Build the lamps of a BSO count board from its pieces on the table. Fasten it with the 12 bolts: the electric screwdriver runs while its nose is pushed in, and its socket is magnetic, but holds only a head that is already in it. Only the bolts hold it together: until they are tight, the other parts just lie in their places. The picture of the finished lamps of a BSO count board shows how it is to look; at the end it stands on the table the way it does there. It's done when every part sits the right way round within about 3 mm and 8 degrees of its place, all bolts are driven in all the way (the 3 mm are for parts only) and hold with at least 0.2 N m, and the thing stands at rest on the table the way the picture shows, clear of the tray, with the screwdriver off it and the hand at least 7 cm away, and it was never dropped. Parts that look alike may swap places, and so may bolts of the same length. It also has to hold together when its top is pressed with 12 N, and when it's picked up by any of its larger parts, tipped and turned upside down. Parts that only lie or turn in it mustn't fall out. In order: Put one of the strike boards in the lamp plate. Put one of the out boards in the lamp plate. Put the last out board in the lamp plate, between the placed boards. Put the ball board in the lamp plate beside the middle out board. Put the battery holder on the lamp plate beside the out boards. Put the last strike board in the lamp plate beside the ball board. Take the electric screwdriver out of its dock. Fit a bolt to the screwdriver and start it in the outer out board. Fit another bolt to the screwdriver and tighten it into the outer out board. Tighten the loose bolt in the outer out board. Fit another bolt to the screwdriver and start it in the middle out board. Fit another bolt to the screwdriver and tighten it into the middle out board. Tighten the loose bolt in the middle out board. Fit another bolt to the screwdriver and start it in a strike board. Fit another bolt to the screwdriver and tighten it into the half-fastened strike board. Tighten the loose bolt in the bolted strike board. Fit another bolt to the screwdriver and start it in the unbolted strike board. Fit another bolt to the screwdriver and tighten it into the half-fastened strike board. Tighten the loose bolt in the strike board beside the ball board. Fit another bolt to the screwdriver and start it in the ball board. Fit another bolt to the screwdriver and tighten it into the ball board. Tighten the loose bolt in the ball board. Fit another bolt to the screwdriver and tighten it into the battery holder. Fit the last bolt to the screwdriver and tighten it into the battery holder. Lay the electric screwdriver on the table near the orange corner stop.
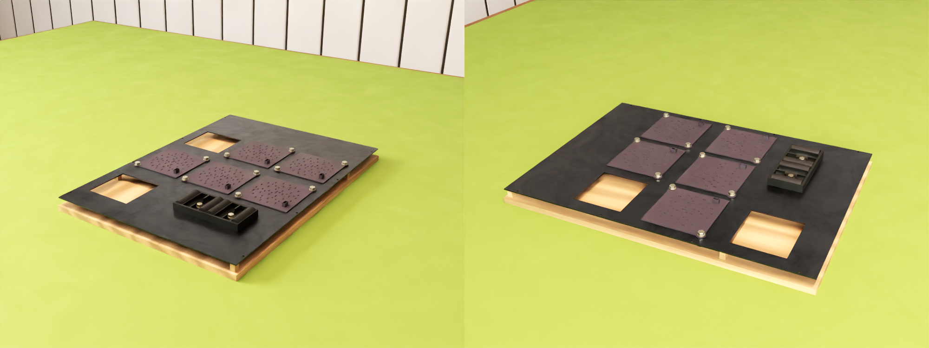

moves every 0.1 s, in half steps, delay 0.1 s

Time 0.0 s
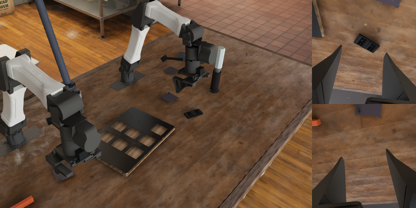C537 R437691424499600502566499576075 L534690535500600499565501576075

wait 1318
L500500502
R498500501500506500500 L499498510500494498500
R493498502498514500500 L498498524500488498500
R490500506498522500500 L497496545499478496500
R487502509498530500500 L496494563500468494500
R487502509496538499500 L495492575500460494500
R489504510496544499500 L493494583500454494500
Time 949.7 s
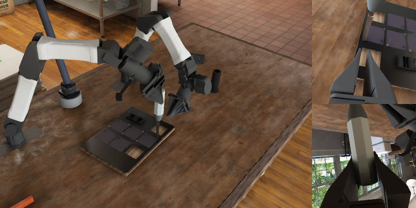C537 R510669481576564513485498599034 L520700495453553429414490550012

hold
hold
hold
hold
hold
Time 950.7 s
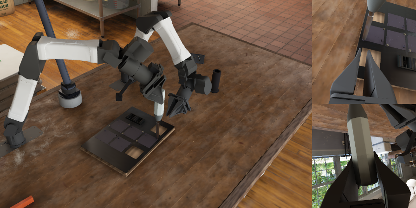C537 R510669481576564513485498599034 L520700495453553429414490550012

R513478499498500491500
R513472499501500490500
R516468500501500488500
R520466501502500486500
R525464500502500484500
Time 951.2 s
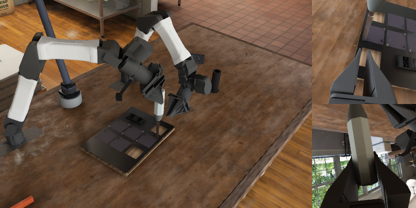C537 R510669481576564513485497599034 L520700495453553429414490550012

R529460499503500482500
R529458499
R529456499
R529456501
R529456501501500480500
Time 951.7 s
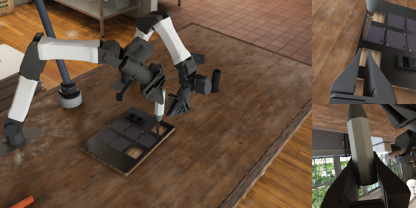C537 R510669481575564513485497599034 L520700495453553429414490550012

hold
hold
hold
hold
hold
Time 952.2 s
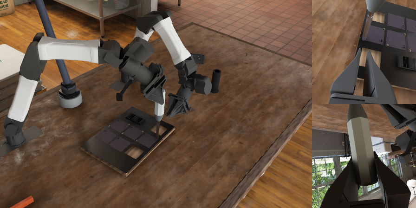C537 R510669481576564513485497599034 L520700495453553429414490550012

hold
hold
hold
hold
hold
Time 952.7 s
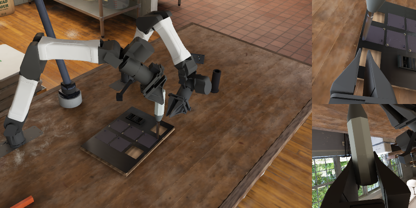C537 R510669481576564513485497599034 L520700495453553429414490550012

hold
hold
hold
hold
hold
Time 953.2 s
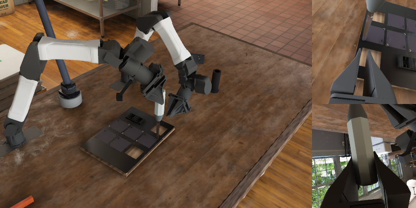C537 R510669481576564513485497599034 L520700495453553429414490550012

hold
hold
hold
hold
hold
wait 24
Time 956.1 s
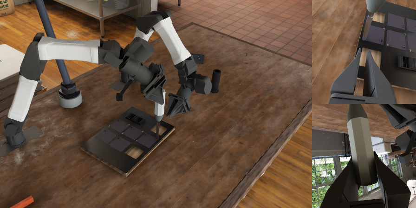C537 R510669481576564513485497599034 L520700495453553429414490550012

hold
hold
hold
hold
R523464500500500484500
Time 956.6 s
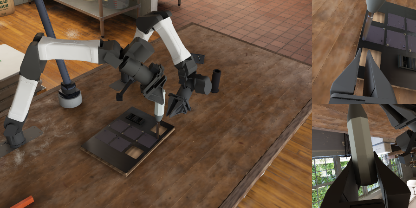C537 R510669481575564513485497599034 L520700495453553429414490550012

R515478498499500487500
R501500496499502498500
R486530497498502508500
R469564490496504522500
R451592490497504534500
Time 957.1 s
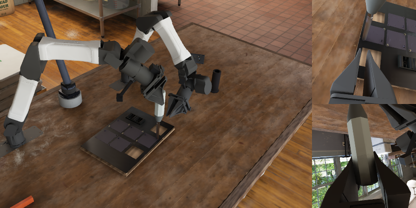C537 R510671481575565512486498599034 L520700495453553429414490550012

R437612490497504543500
R426630491497504551500
R420638490496504555500
R422640488
hold
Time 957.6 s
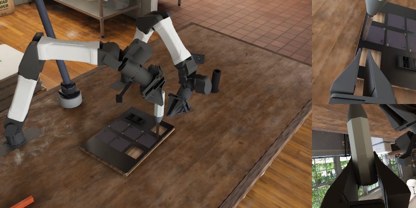C537 R510672480575565512486498599034 L520700495453553429414490550012

R424640491
hold
hold
hold
hold
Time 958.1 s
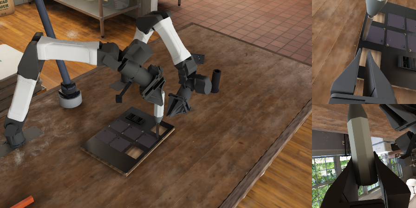C537 R509672480575564512486498599034 L520700495453553429414490550012

R426640489
hold
hold
hold
hold
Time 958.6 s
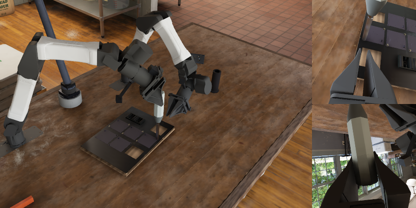C537 R510672480575565512486498599034 L520700495453553429414490550012

hold
hold
hold
hold
hold
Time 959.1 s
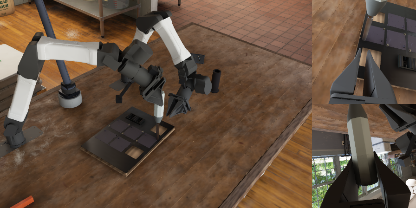C537 R510672480575565512485498599034 L520700495453553429414490550012

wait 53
R430632492498504555500
R436624494497502551500
R448606495499502545500
R463586493499502535500
R476560490504502526500
R489538485506502516500
R496524474514502512500
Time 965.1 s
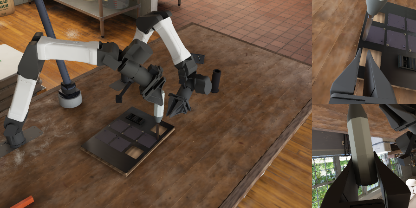C537 R510671480576564513485497599034 L520700495453553429414490550012

R502516461519502507500
R508512446528504505500
R511512435533504500500
R512514427537504499500
R515516423536504497500
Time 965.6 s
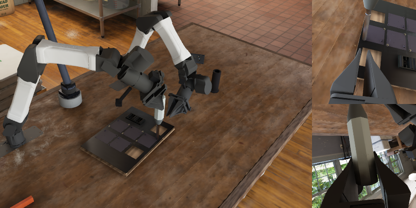C537 R510671471575560527485476596034 L520700495453553429414490550012

R517516426534502496500
R518512430531502493500
R516500444525502492500
R515484458518500488500
R512466476512498486500
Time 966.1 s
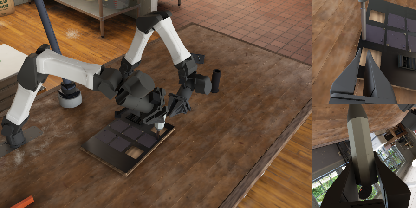C537 R510673461575552541486452587034 L520700495453553429414490550012

R511448488506496485500
R513434499504494484500
R514420503503494482500
R511414505
R511416505
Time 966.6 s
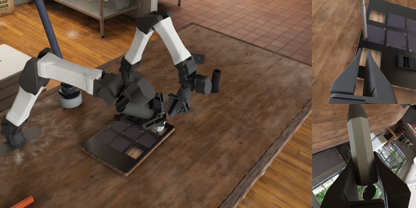C537 R510672460574552543487449585034 L520700495453553429414490550012

R512426503
R511436505
hold
R511446505503494482500
hold
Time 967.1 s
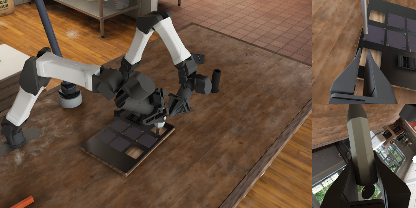C537 R510668459575551543486449585034 L520700495453553429414490550012

hold
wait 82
L505504505500498498500
L506500518501498494500
L510498540502498486500
L518492567502496478500
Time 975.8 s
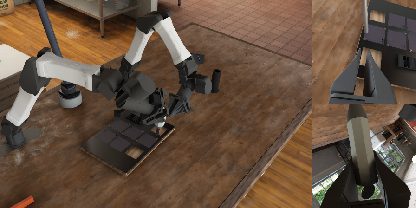C537 R510668459575551543486449585034 L520701496454554429413491549012

L524488591504494470500
L532488607505494464500
L532490618509496465500
L530490623511500466500
L529490627513502466500
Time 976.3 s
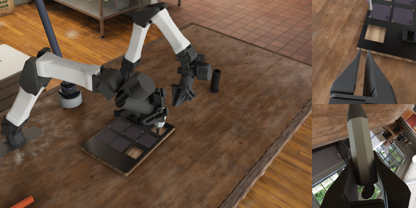C537 R510668459575551543486449585034 L528699518472566430412511546012

L533486628515502467500
L536486625515502467500
L539486623517504467500
L539490621519506468500
L539496621520506472500
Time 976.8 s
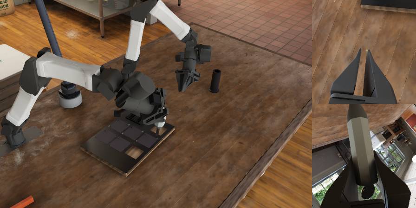C537 R510668459575551543486449585034 L534698541485576437416524549012

L537498621520508476500
L539498623522508479500
L540502626521510483500
L540510628522510485500
L538514627524512488500
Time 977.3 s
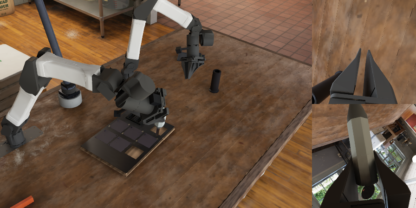C537 R510668459575551543486449585034 L542697567496586450424530557012

L538516625524512488500
L538516625526512488500
L540516626525512490500
L538516625524514494500
L538518625523514498500
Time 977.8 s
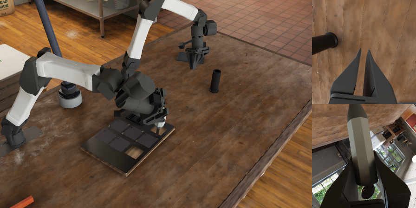C537 R510668459575551543486449585034 L550700593500594466432525569012

L534520624523514500500
L534524624522516502500
L536526625522516504500
L536526625521516507500
L533528622521516507500
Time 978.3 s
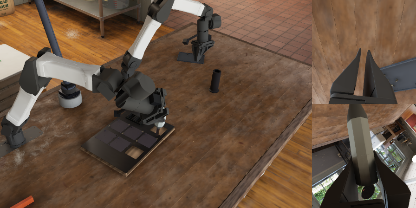C537 R510668459575551543486450585034 L558704618497598482441513579012

L530530611522514504500
L522536590520514501500
L518538560517512504500
L510538535511510507500
L506532518506508508500
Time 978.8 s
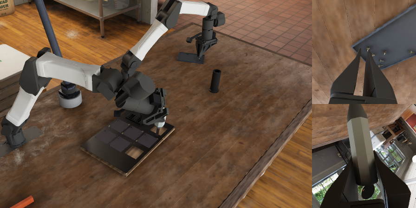C537 R510668459575551543486450585034 L563709637493600496449500586012

L502524507502506507500
L503516503
hold
hold
hold
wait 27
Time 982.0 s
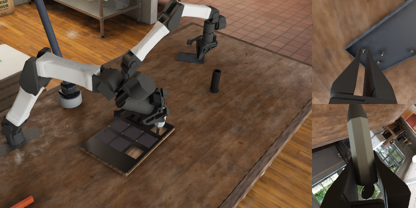C537 R510668459575551543486450585034 L563712638490600498451497587012

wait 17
L500512500
L498516500499502504500
L499522498499504504500
L500524498499506504500
L500526498499506504500
L499528498499506506500
L497526497499506506500
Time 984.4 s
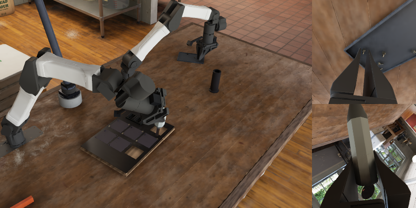C537 R510668459575551543486450585034 L563714638490599498452497588012

L499524498
L499518498
hold
hold
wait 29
L499516498499504504496
